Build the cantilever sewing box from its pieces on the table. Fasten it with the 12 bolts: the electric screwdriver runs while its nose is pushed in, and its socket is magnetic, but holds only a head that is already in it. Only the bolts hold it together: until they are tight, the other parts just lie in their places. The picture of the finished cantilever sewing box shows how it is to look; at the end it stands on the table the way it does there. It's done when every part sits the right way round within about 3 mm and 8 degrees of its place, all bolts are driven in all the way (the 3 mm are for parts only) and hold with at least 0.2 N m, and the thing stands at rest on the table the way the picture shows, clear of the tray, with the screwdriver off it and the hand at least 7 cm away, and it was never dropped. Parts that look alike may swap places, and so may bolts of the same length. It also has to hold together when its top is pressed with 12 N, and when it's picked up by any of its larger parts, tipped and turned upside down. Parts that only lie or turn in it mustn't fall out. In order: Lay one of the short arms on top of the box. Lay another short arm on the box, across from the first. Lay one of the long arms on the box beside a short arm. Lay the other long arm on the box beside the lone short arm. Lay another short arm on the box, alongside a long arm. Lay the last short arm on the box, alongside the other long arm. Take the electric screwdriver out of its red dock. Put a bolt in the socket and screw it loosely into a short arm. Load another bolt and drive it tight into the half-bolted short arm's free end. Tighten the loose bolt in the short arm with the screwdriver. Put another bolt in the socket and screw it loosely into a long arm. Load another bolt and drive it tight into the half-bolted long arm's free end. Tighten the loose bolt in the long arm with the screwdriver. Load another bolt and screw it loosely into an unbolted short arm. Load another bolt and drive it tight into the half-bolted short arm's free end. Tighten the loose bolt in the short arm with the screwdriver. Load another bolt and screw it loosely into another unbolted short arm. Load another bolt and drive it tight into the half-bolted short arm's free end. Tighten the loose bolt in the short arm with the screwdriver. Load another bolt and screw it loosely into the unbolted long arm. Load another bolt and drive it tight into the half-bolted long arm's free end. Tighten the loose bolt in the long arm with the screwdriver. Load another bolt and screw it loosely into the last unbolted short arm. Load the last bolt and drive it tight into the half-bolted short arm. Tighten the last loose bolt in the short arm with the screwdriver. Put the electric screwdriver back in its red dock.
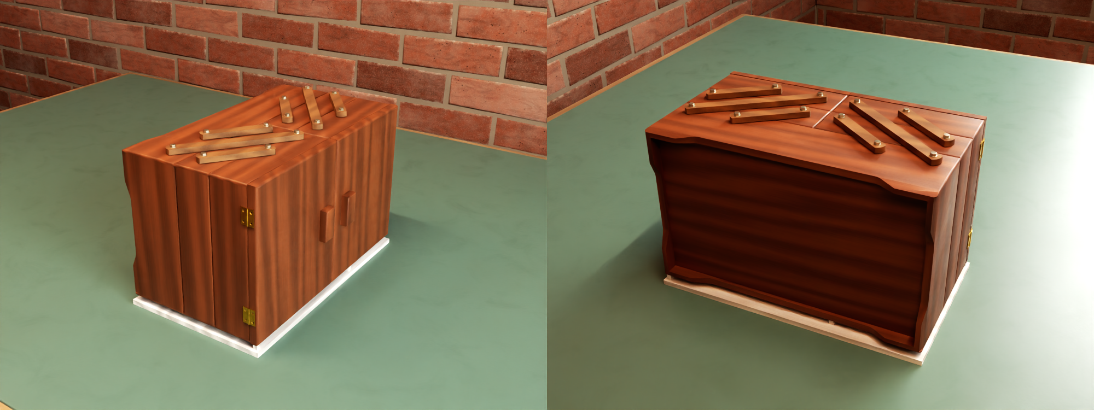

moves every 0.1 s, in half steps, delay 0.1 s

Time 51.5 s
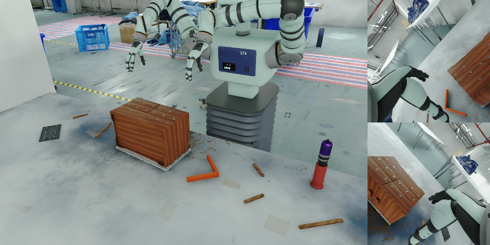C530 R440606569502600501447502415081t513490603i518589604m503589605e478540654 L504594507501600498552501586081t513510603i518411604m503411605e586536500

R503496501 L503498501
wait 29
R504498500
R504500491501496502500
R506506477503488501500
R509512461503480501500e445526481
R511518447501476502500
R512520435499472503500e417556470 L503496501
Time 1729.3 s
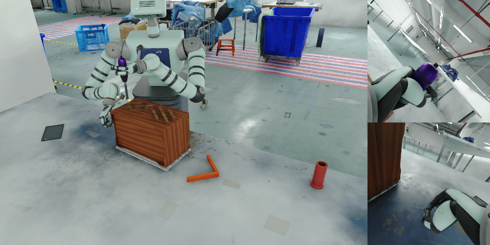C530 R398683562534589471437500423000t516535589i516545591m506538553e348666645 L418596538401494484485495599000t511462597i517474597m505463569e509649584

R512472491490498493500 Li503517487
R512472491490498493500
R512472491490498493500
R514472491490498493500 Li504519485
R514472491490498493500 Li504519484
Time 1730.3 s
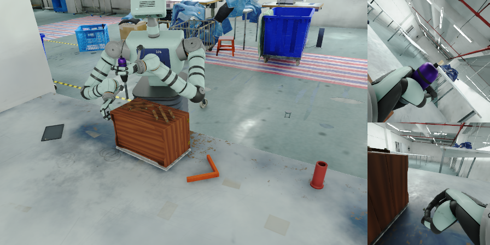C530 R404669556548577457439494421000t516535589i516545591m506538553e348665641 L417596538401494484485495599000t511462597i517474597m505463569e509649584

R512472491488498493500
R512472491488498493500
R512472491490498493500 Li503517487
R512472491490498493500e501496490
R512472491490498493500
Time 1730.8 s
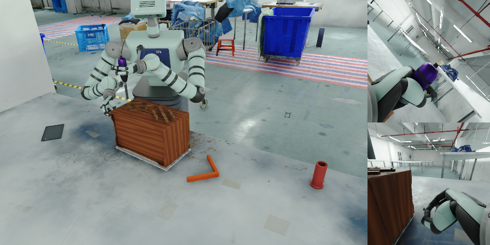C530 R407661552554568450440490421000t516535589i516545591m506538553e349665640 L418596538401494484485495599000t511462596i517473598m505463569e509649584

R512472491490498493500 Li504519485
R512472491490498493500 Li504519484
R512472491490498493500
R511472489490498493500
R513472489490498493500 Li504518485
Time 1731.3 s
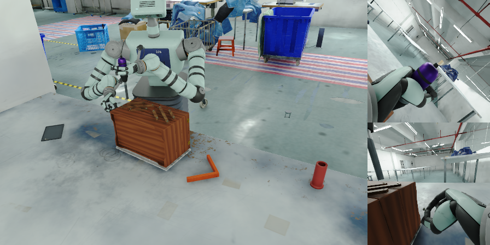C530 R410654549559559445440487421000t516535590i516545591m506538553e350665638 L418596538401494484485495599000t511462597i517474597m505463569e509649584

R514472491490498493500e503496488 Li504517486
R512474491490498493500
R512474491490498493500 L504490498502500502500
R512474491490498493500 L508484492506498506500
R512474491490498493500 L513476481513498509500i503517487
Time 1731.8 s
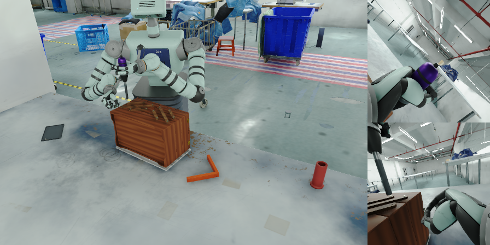C530 R413647545564549441441483421000t516535590i516545591m506538553e352665635 L418595536402492484484492598000t511462597i517474597m505463569e509649584

R512474493490498493500 L518468471517496515500
R512472491488498493500t501510494 L522464465521494519500
R513472489488498493500 L522464463523494521500i504519485
R513472489490500493500e509498485 L520466463523494521500i504519484
R511472489489498491500 L518470463525494521500
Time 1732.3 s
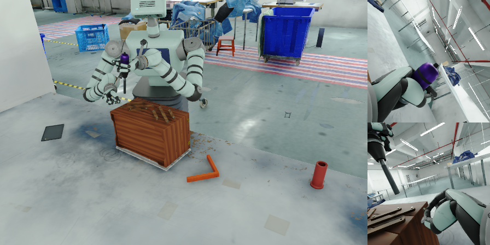C530 R417640542568538438441480422000t516535590i516545591m506538553e354665632 L424587526405478477484470594000t511462596i517473598m505463569e504646582

R512472491489498491500 L514480467523494521500
R512472491490498493500 L508494471521494519500i504518485
R512474491490498493500 L503506480515494513500i504517486
R512474491490498493500 L500516492508496508500
R510480493492498494500 L498514500506498504500
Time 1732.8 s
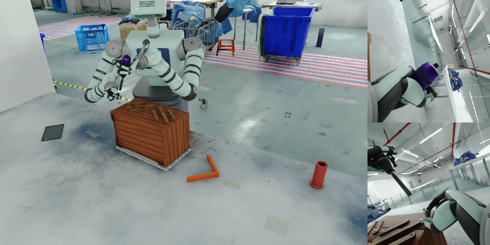C530 R420633538572527436441477423000t516535590i516545591m506538553e357666630 L425587518410469468486452587000t511462597i517474597m505463569e499646584

R506486498 L498506504
R504490502498500498500 L498500504i503517487
R502494502
L500496504
Li504519485
Li504519484
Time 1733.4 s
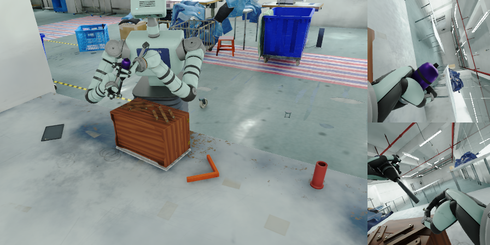C530 R420632538573524436441476423000t516535590i516545591m506538553e358666629 L425589518411469468486451586000t511462597i517474597m505463569e498647584

hold
hold
Li504518485
Li504517486
hold
hold
hold
Li503517487
hold
hold
Li504519485
Li504519484
hold
hold
Li504518485
Li504517486
hold
hold
hold
Li503517487
hold
hold
Li504519485
Li504519484
hold
hold
Li504518485
Li504517486
hold
hold
hold
Li503517487
hold
hold
Li504519485
Li504519484
hold
hold
Li504518485
Li504517486
hold
hold
hold
Li503517487
hold
hold
Li504519485
Li504519484
hold
hold
Li504518485
Li504517486
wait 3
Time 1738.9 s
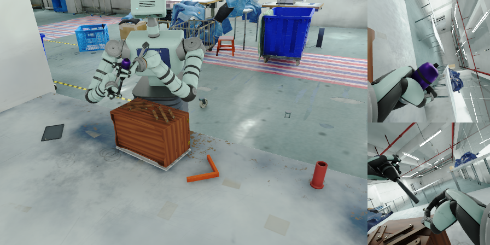C530 R420632538573524436441476423000t516535590i516545591m506538553e358666629 L425589518411469468486451586000t511462596i517474597m505463569e498647584

Li503517487
Ri502490494
hold
Li504519485
Li504519484
hold
hold
Li504518485
Li504517486
hold
hold
hold
Li503517487
hold
hold
Li504519485
Li504519484
hold
hold
Li504518485
Li504517486
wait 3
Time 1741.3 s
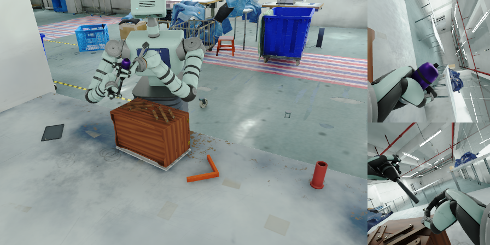C530 R420632538573524436441476423000t516535590i516545591m506538553e358666629 L425589518411469468486451586000t511462597i517474597m505463569e498647584

Li503517487
hold
hold
Li504519485
Li504519484
hold
hold
Li504518485
Li504517486
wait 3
Li503517487
hold
hold
L500498502i504519485
L500500504i504519484
L498504504
L498508504
L498510504i504518485
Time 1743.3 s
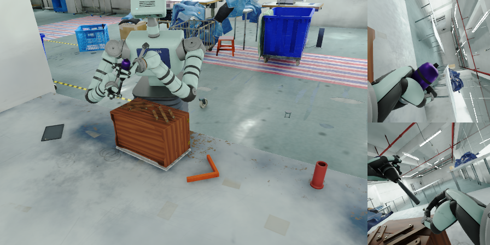C530 R420632538573524436441476423000t516535590i516545591m506538553e358666629 L424590519411469468486451586000t511462597i517474597m505463569e498649585

L498506504i504517486
R500494502 L498502504
hold
R502496504
Li503517487
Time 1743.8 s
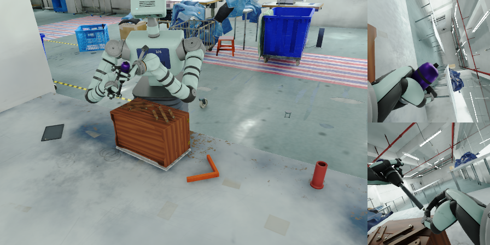C530 R420632538573524436441476423000t516535590i516545591m506538553e358666629 L424592519411469468486451586000t511462597i517474597m505463569e498650586

hold
hold
Li504519485
Li504519484
hold
hold
Li504518485
Li504517486
hold
hold
hold
Li503517487
hold
hold
Li504519485
Li504519484
hold
hold
Li504518485
Li504517486
hold
hold
hold
Li503517487
hold
hold
Li504519485
Li504519484
hold
hold
Li504518485
Li504517486
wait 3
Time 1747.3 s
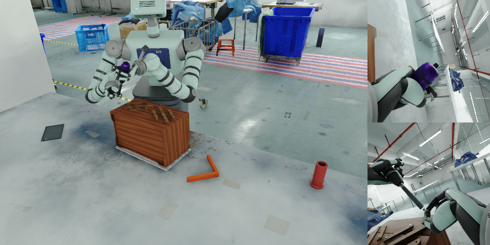C530 R420632538573524436441476423000t516535590i516545591m506538553e358666629 L424592519411469468486451586000t511462596i517473598m505463569e498650586

Li503517487
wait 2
Li504519485
Li504519484
L500498502
hold
L498498502i504518485
L498500502i504517486
L500500504
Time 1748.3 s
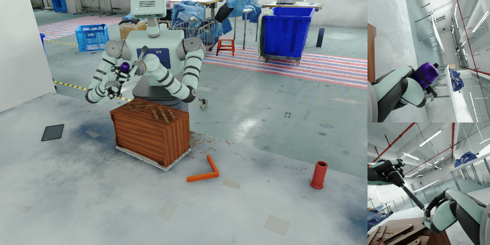C530 R420632538573524436441476423000t516535590i516545591m506538553e358666629 L423593519411469468486451586000t511462597i517474597m505463569e497650586

L500500504
hold
L502498504i503517487
L504496508
L505494512
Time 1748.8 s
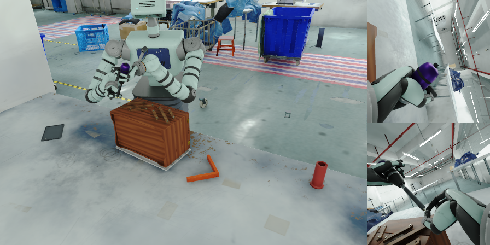C530 R420632538573524436441476423000t515535590i516545591m506538553e358666629 L423593519411469468486451586000t511462596i517473598m505463569e498650586

L505494514i504519485
L505496510i504519484
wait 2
Li504518485
Li504517486
hold
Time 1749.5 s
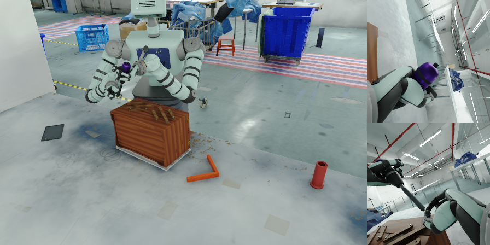C530 R420632538573524436441476423000t515535590i516545591m506538553e358666629 L424593521411469468486451586000t511462596i517473598m505463569e498651587

hold
hold
Li503517487
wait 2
Li504519484
hold
L505494510496498502500
L511490525484490507500i504518485
L518486539474484509500i504517486
L520486543470482510500
L516490537474486509500
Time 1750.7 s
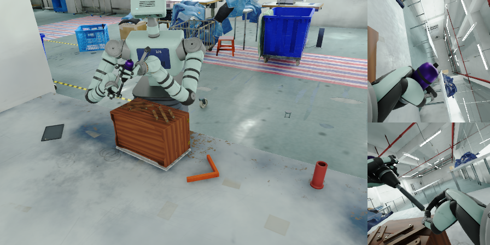C530 R420632538573524436441476423000t515535590i516545591m506538553e358666629 L427591527416458465479466592000t511462597i517474597m505463569e496659594

L509494520
L502496508496498502500i503517487
L502496502
L502496502
L500496504498506500500i504519485
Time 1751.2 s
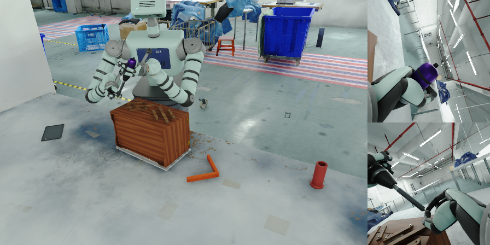C530 R420632538573524436441476423000t515535590i516545591m506538553e358666629 L428590529419453465477471593000t511462596i517473598m505463569e495661596

L499496512486528503500i504519484e563490477
L499496518476546505500
Rt503510494 L503496518472552508500
L505496518472554508500i504518486
L507496520472556508500
